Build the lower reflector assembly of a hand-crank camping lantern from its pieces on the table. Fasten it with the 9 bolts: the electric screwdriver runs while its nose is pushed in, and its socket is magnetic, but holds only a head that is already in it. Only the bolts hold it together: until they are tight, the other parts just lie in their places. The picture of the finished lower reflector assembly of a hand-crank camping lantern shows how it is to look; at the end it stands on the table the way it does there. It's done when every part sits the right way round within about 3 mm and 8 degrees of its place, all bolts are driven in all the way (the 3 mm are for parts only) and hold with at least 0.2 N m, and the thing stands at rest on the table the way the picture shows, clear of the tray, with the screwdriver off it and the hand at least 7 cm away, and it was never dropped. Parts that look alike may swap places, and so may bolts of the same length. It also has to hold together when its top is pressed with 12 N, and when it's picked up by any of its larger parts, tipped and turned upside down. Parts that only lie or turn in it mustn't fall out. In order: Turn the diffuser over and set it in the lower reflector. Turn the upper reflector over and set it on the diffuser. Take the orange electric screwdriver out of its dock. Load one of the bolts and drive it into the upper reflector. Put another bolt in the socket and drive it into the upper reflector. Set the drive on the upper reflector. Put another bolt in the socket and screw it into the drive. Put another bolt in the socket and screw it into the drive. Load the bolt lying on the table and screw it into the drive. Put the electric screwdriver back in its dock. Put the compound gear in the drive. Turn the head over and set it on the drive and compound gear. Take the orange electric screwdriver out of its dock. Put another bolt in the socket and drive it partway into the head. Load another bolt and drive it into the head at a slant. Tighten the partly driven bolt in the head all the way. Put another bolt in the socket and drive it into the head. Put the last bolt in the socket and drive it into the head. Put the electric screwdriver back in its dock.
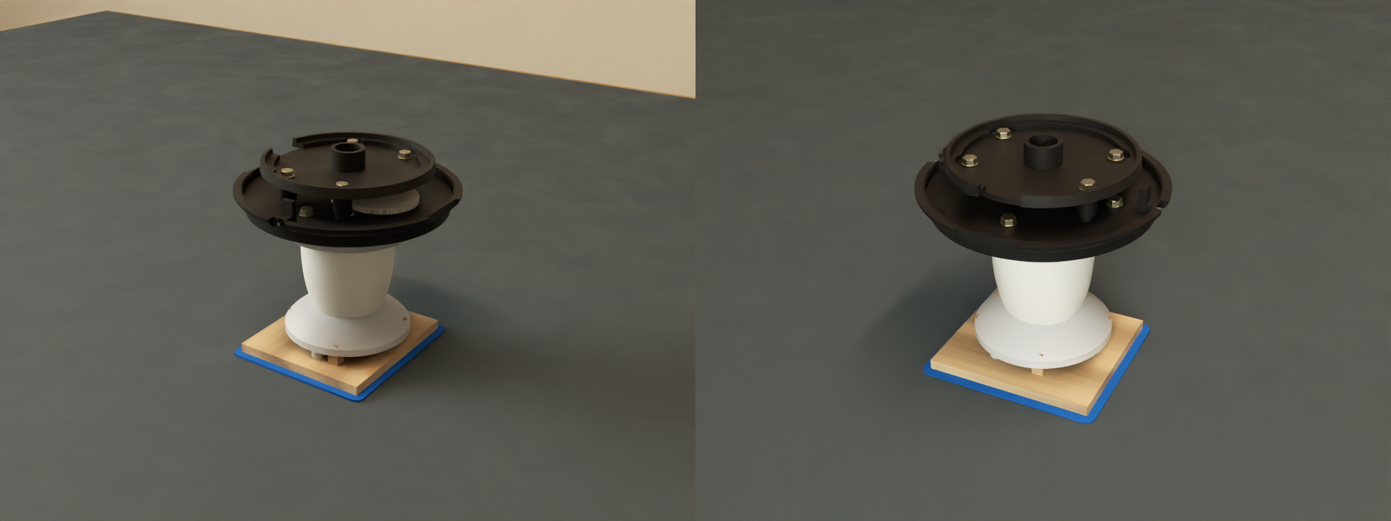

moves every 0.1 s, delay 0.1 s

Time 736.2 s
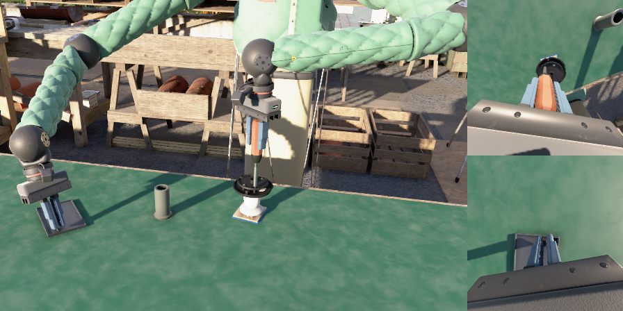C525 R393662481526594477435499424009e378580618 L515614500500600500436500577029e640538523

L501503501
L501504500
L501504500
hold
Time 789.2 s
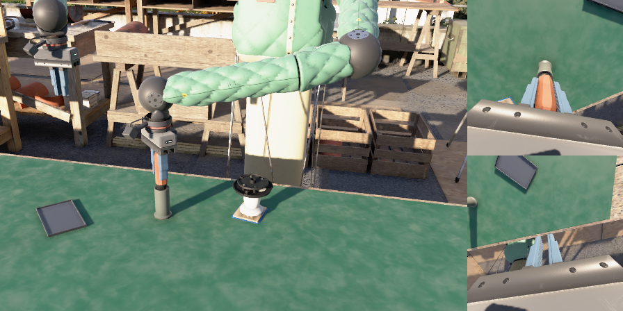C525 R379598553500600500402500518012e350532675 L454638503499600500443500582029e579556524

hold
hold
hold
hold
hold
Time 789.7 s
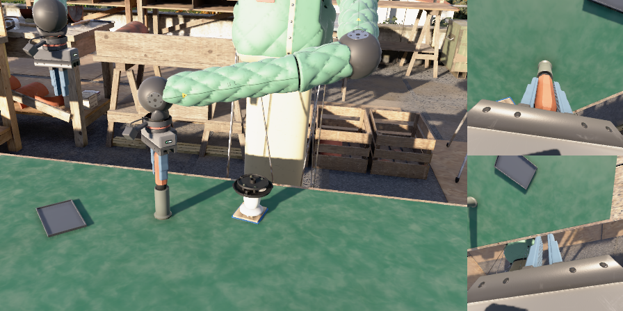C525 R379598553500600501402500518012e350532675 L454638503500600500443500582029e579557524

hold
L501498501500500500521
hold
hold
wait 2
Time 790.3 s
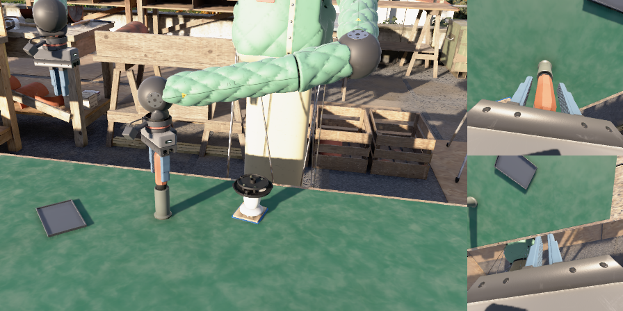C525 R379598553500600501402500518012e350532675 L454638503500600500443500582050e579556524

L501496501
L501492501
L501485501
L502478501
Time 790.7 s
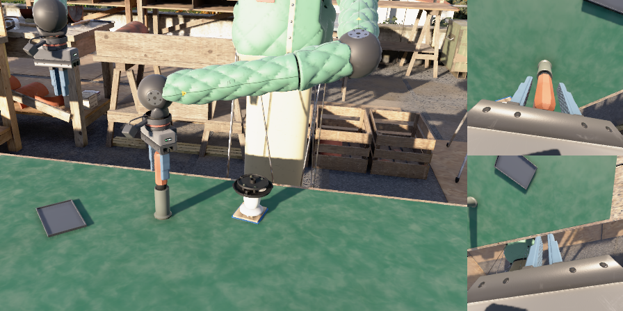C525 R379598553500600501402500518012e350532675 L454635503500600500443500582050e579555524

L502471501
L501468501
L501468501e494485498
L501467502
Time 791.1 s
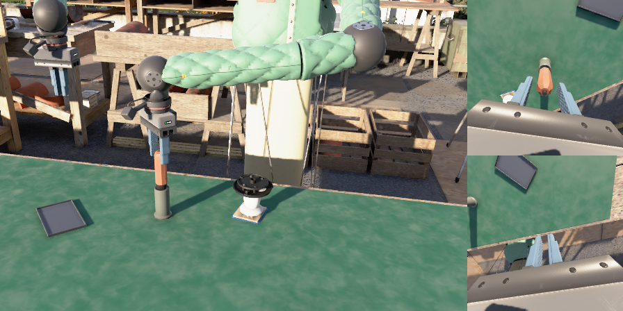C525 R379598553500600501402500518012e350532675 L454623503499600500443500582050e580549522

L501469502
L501472502
L501479502
L501485501
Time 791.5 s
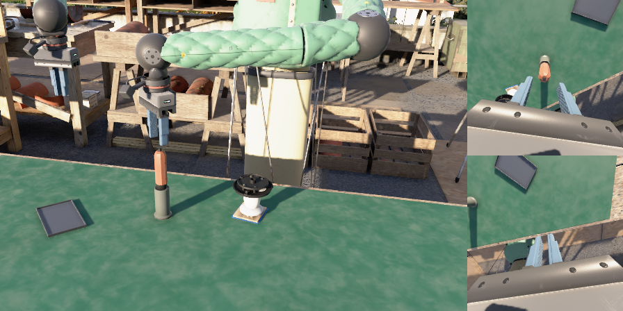C525 R379598553500600501402500518012e350532675 L454611504500600500443500582050e581543521

L501491500
hold
hold
hold
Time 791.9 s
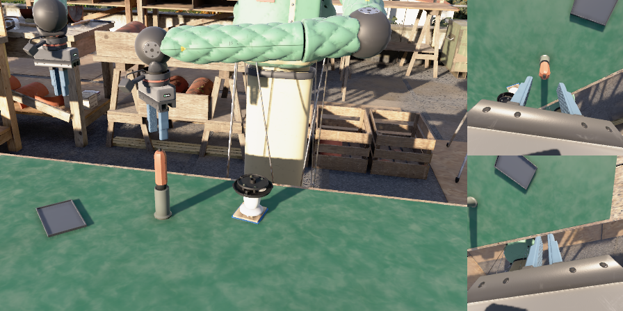C525 R379598553500600501402500518012e350532675 L454610504500600500443500582050e581543521

hold
hold
hold
hold
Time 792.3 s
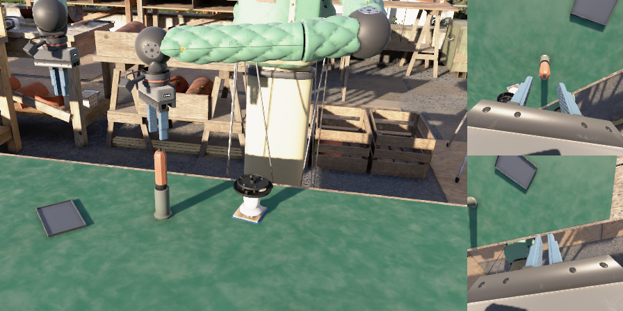C525 R379598553500600501402500518012e350532675 L454610504500600500443500582050e581543521

hold
hold
hold
hold
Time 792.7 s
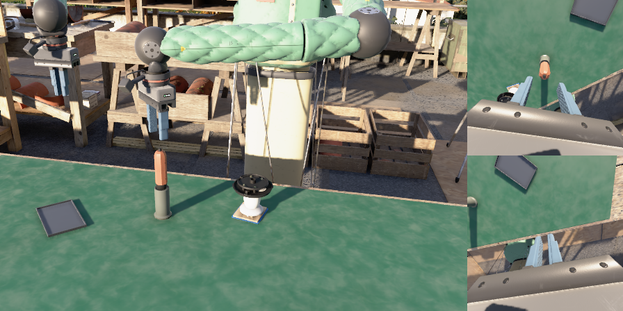C525 R379598553500600501402500518012e350532675 L454610504500600500443500582050e581543521

done
